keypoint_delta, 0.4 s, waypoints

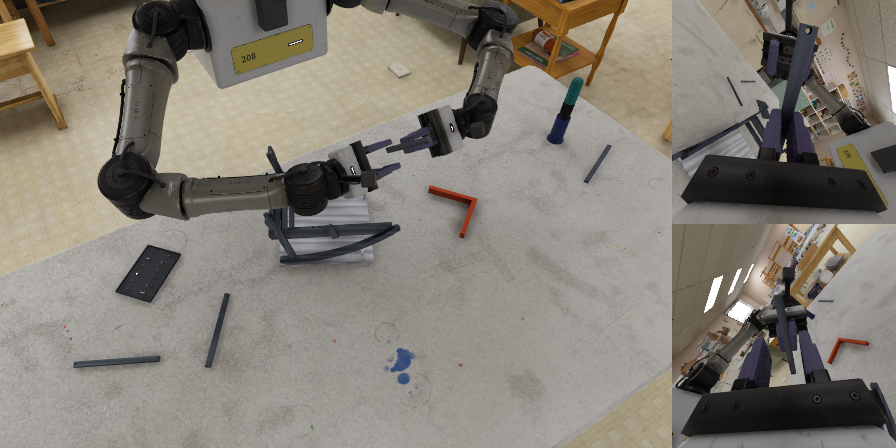R 83 690 739, 87 1 49, 35 70 -62, 36. L 139 725 812, -87 0 -49, -34 -71 61, 11. Base. Camera 1064, -2 77 64, 100 2 0

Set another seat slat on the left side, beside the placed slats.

R505500503500500501500500501 L500500500503509494496493507 B500500500
